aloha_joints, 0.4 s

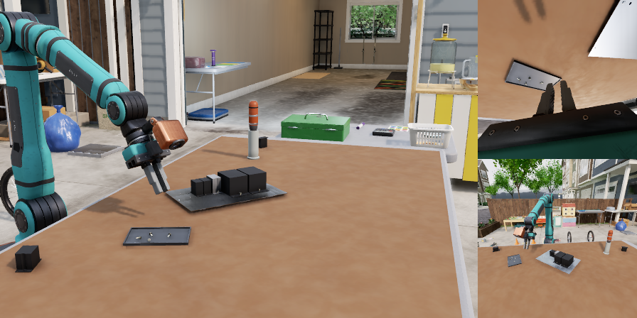R joints 24 -7 122 0 34 0, 611 -246 91, 47 -21 -86, 42 91 1, 14. Camera 1116 -1372 475, -25 94 -25, 97 26 0
[0.421, -0.127, 2.136, 0.006, 0.588, 0.007, 0.13]

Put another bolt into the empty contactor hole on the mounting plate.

[0.442, -0.114, 2.162, -0.374, 0.472, 0.550, 0.13]
